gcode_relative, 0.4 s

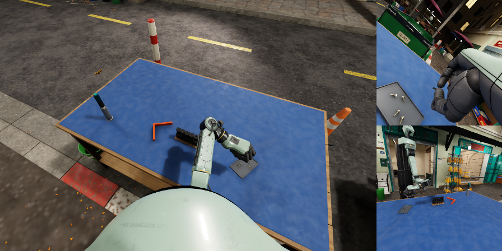R 447 -332 127, -33 -34 -88, -46 -76 47, 0, tips 22 45 129, 25 67 130, 8 52 87, -13 49 78. Base. Camera 104 -7 890, 61 -6 -79, -10 -100 0

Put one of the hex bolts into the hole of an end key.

G91 G1 X32.6 Y40.7 Z5.9 A4.1 B9.5 C13.0 S0.0
